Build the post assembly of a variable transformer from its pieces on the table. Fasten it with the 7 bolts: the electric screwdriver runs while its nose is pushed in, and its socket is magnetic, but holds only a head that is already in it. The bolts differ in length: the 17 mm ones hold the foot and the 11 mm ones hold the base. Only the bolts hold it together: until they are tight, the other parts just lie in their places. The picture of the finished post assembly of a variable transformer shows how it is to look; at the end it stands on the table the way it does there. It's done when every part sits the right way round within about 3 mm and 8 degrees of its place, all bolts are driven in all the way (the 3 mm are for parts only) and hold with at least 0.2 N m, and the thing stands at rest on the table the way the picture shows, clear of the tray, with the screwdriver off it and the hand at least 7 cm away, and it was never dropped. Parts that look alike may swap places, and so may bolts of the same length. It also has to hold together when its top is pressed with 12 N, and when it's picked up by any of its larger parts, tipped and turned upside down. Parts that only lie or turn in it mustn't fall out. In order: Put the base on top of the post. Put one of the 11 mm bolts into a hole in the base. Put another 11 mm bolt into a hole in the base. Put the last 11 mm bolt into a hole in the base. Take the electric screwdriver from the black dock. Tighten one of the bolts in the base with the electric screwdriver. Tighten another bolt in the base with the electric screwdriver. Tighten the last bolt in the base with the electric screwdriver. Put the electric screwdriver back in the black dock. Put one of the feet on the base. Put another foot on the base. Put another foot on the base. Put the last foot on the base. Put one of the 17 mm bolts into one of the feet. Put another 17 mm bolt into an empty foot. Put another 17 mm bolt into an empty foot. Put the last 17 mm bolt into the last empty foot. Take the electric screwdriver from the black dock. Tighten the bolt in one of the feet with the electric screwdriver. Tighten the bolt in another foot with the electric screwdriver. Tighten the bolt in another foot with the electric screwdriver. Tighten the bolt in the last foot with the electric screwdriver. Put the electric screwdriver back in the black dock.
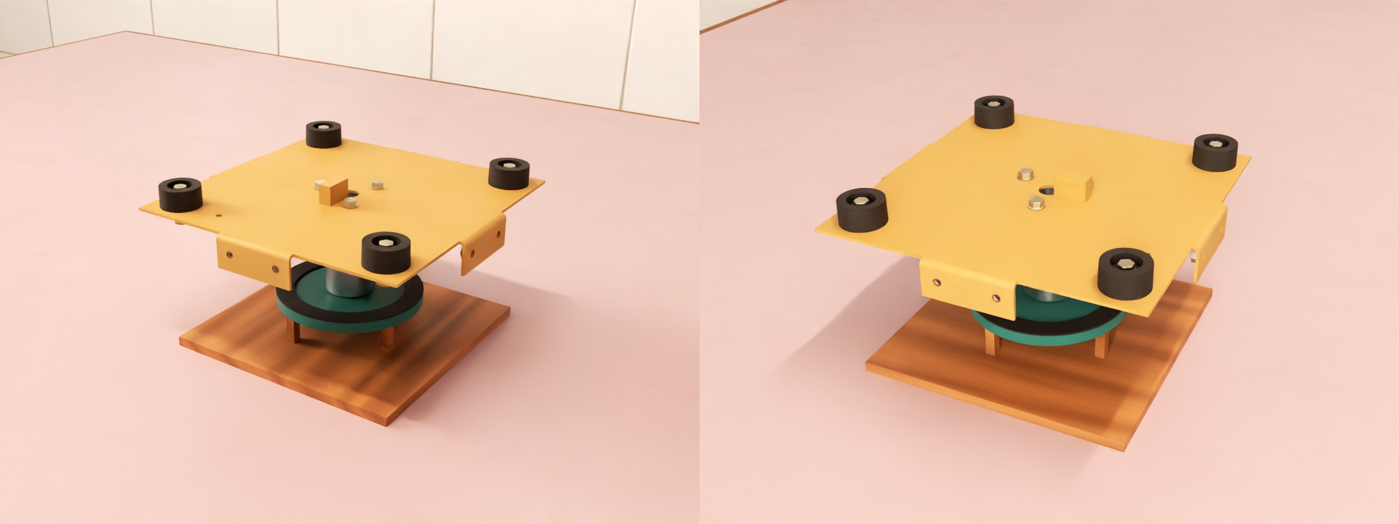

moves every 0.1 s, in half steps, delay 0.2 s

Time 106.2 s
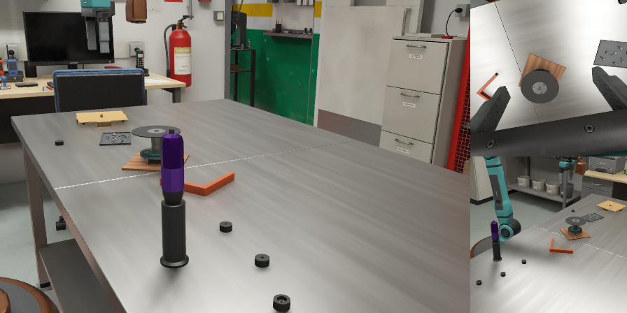C516 R415513560500600500451500587110

R498498499
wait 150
R501498498
R510498499
R523500498500502500500
R538514501500508500500
R552532501500518500500
R568554502501530498500
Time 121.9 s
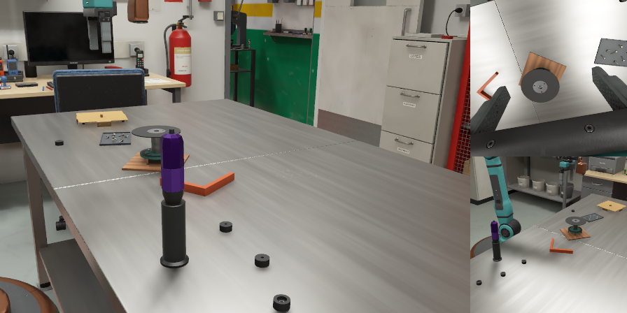C516 R417513560500600500451500587110

R583570503501538498500
R593582502501546498500
R600588505500548500500
R599588504498548499500
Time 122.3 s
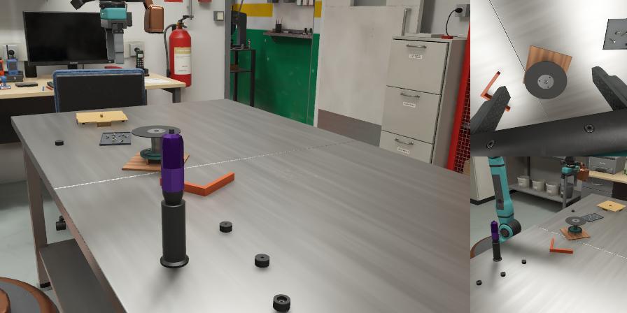C516 R427521560500600500464500593110

R594588503498546499500
R579582500498540499500
R563578499501532498500
R549574499501524498500
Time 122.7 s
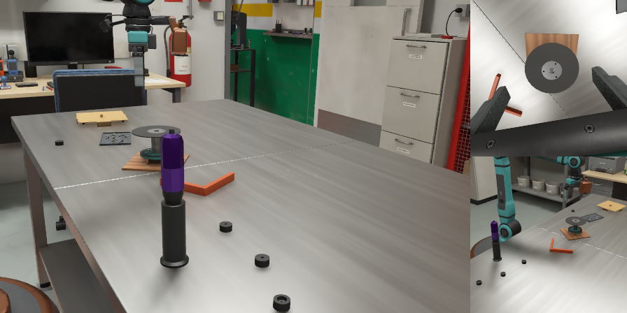C516 R442535561500600500489500599110

R538572501501520498500
R528570502501516498500
R519570501498514499500
R514568500498512499500
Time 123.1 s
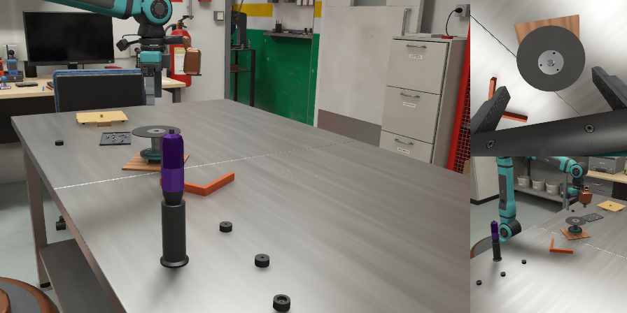C516 R450547561500600500502500600110

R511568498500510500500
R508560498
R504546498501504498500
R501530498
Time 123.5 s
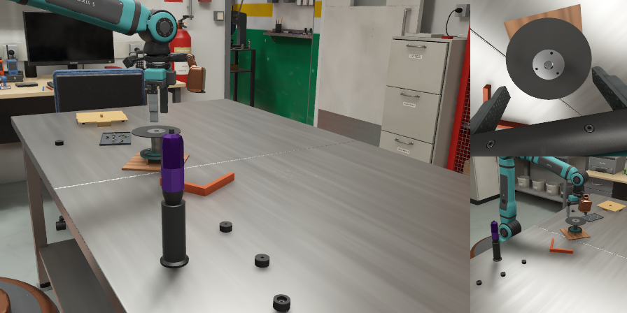C516 R453557562500600500509500600110

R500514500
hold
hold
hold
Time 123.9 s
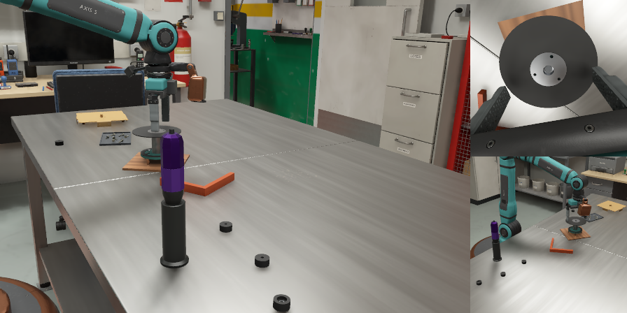C516 R453562561501600500510500600110

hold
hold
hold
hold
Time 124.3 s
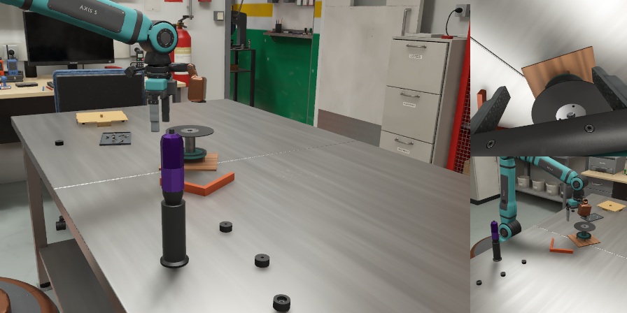C516 R453562561501600500510500600110

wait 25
R501498498
R510498499
R523498501
R541500503500498500500
R559500506500494500500
R575500507500492500500
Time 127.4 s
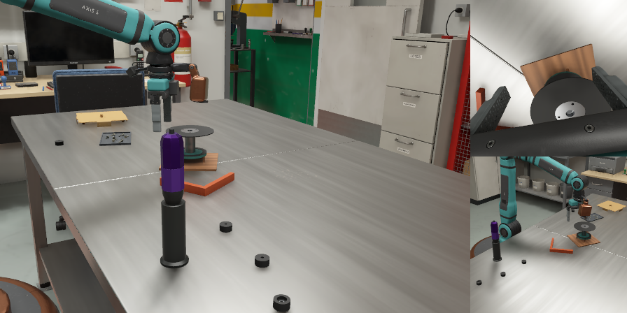C516 R455562562501600500510500600110

R585500509500490500500
R584500508500490500500
R574500509
R556498506
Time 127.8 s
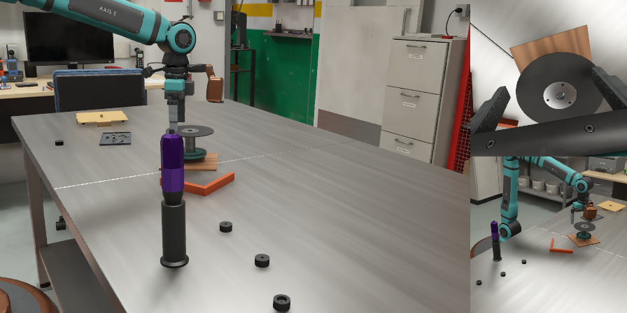C516 R466563563500600500506500600110

R540498505
hold
R512498501
hold
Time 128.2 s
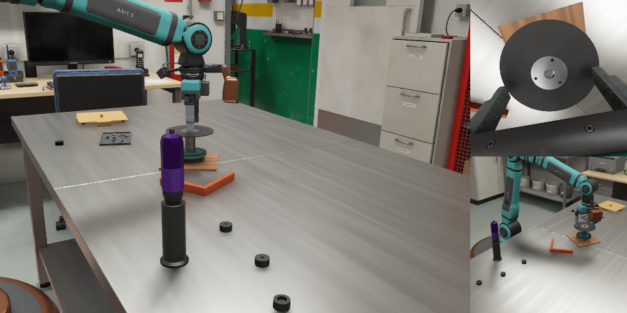C516 R475563564500600500503500600110

hold
hold
R498498499500498500500
hold
hold
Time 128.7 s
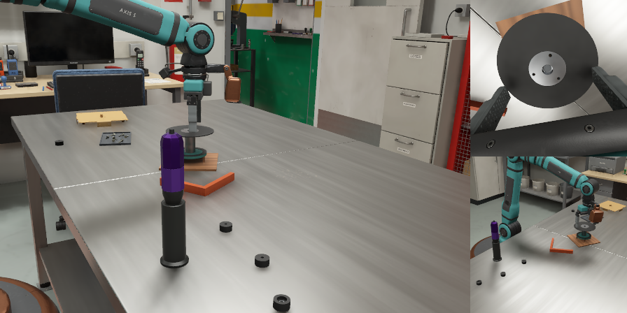C516 R476563564500600500503500600110

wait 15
R498498499500500500460
R494494506500500500460
R488488514500500500460
R477482528500504500460
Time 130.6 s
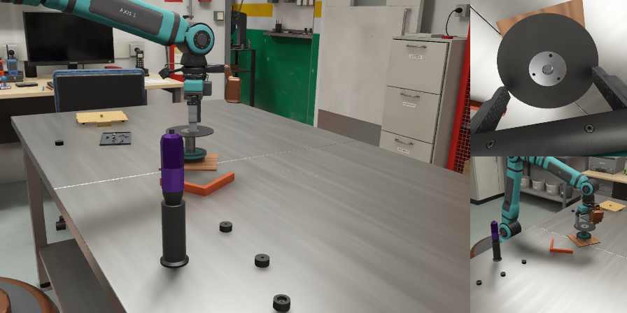C516 R476563564500600500502500600110

R464478543500506500460
R449480562500514500500
R435486579501520498500
R424492596501526498500
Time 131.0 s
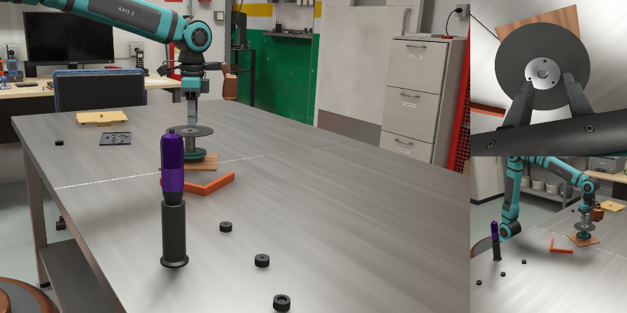C516 R474561567500600500504500600030

R414496606500530500500
R407498613500532500500
R402500613502534501500
R401500612502534501500
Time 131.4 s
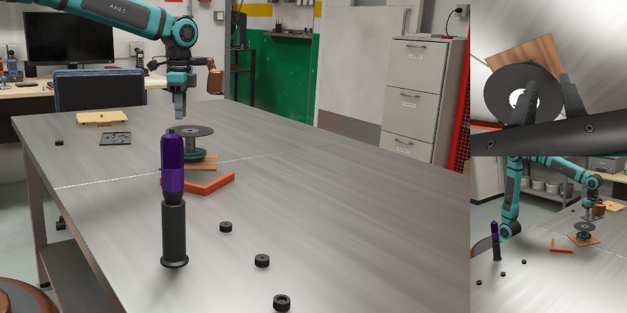C516 R463560580501600500515500599030

R402500613502534501500
R404498614502534501500
R407498616502534501500
R407498616502534501500
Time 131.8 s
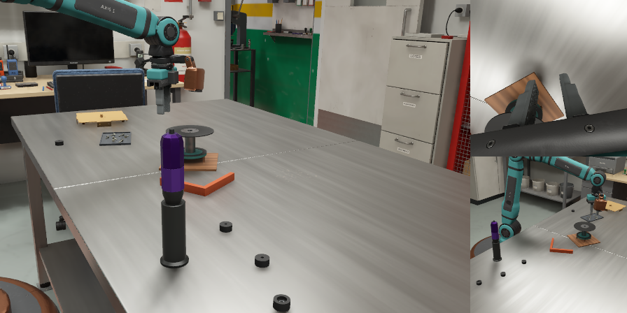C516 R449560598501600500533500595030

R406500615502534501500
R406500615502534501500
R405502617502534501500
R406502618502534501500
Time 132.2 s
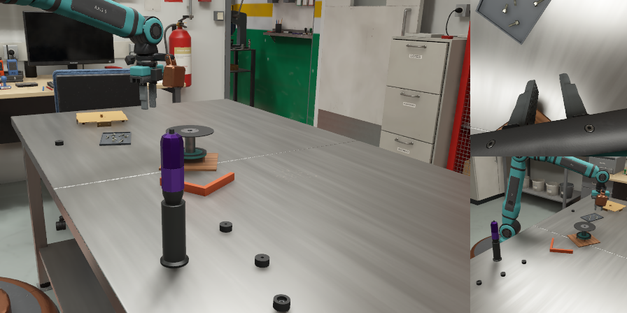C516 R435560615501600500549500587030

R406502618502534501500
R408500619500534500500
R409498617500534500500
R409496617502534501500
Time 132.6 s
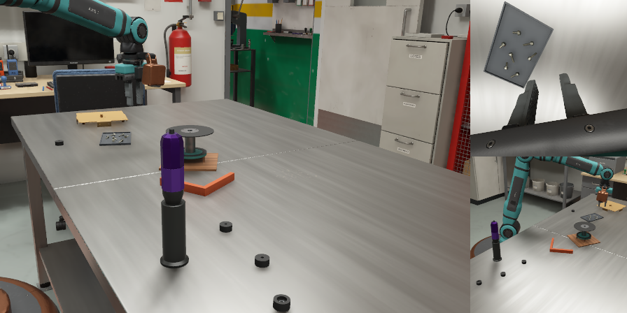C516 R421561633501600500564500577030

R406494618502534501500
R406494618502534501500
R405494617502534501500
R406498615502534501500
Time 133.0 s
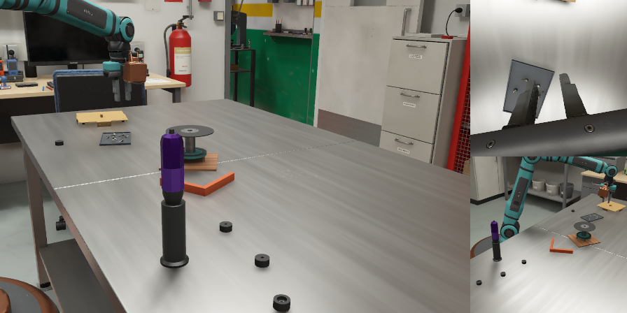C516 R407561651501600499577500564030

R408498612502534501500
R411500607502532501500
R418500597502528501500
R429506585502524501500
